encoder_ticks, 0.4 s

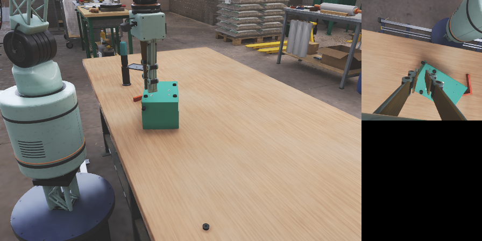R joints 108 15 132 1 33 -47, -124 -486 190, 1 -1 -100, 89 46 1, 24. Torso joints 15. Base. Camera -1062 -630 538, 89 3 -46, 4 -100 0
3280,2222,3545,2065,2425,1509,24,15,0,0,2048

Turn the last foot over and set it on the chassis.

3282,2222,3544,2067,2427,1506,24,15,-90,-42,2047
